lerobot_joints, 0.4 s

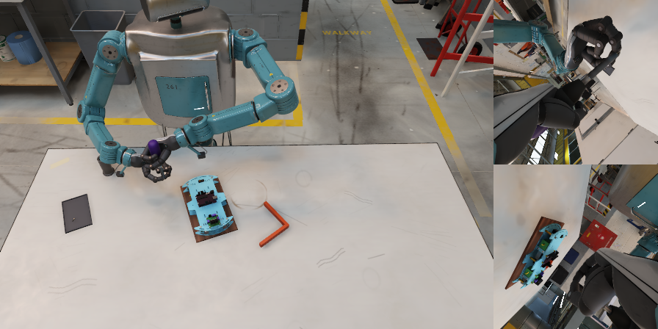R joints 18 33 -28 109 98 -47 -150, 465 -55 149, 77 60 -19, -62 78 -5, 0, tips 18 41 106, 19 54 107, 7 45 63. L joints 99 27 -110 111 -22 -19 20, 514 -89 277, 86 -48 -16, 50 85 14, 0, tips 36 -63 103, 20 -35 72, 6 -34 70. Torso joints 294. Base. Camera 1229 234 1148, -64 0 -77, 1 100 -1
{"right_j1.pos": 18.3, "right_j2.pos": 32.8, "right_j3.pos": -28.0, "right_j4.pos": 108.9, "right_j5.pos": 98.4, "right_j6.pos": -46.7, "right_j7.pos": -149.7, "right_grip.pos": 0, "right_thumb_x.pos": 18.1, "right_thumb_y.pos": 41.0, "right_thumb_z.pos": 106.0, "right_index_x.pos": 18.9, "right_index_y.pos": 53.6, "right_index_z.pos": 107.3, "right_middle_x.pos": 6.8, "right_middle_y.pos": 44.7, "right_middle_z.pos": 62.8, "left_j1.pos": 98.6, "left_j2.pos": 26.7, "left_j3.pos": -109.5, "left_j4.pos": 111.3, "left_j5.pos": -22.5, "left_j6.pos": -19.1, "left_j7.pos": 19.8, "left_grip.pos": 0, "left_thumb_x.pos": 36.1, "left_thumb_y.pos": -63.1, "left_thumb_z.pos": 102.9, "left_index_x.pos": 19.8, "left_index_y.pos": -35.2, "left_index_z.pos": 71.5, "left_middle_x.pos": 5.6, "left_middle_y.pos": -34.3, "left_middle_z.pos": 70.4, "t1.pos": 293.8, "forward.pos": 0.0, "left.pos": 0.0, "turn_left.pos": 0.0}

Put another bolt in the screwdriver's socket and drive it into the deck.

{"right_j1.pos": 15.2, "right_j2.pos": 33.1, "right_j3.pos": -28.7, "right_j4.pos": 113.4, "right_j5.pos": 90.1, "right_j6.pos": -39.4, "right_j7.pos": -142.5, "right_grip.pos": 0, "right_thumb_x.pos": 18.5, "right_thumb_y.pos": 44.7, "right_thumb_z.pos": 104.0, "right_index_x.pos": 20.0, "right_index_y.pos": 48.5, "right_index_z.pos": 104.1, "right_middle_x.pos": 6.7, "right_middle_y.pos": 44.2, "right_middle_z.pos": 63.1, "left_j1.pos": 99.0, "left_j2.pos": 26.6, "left_j3.pos": -109.8, "left_j4.pos": 111.3, "left_j5.pos": -22.0, "left_j6.pos": -19.0, "left_j7.pos": 20.0, "left_grip.pos": 0, "left_thumb_x.pos": 34.4, "left_thumb_y.pos": -65.5, "left_thumb_z.pos": 101.8, "left_index_x.pos": 22.2, "left_index_y.pos": -46.3, "left_index_z.pos": 55.6, "left_middle_x.pos": 5.8, "left_middle_y.pos": -43.3, "left_middle_z.pos": 57.4, "t1.pos": 293.9, "forward.pos": 0.0, "left.pos": 0.0, "turn_left.pos": 0.0}
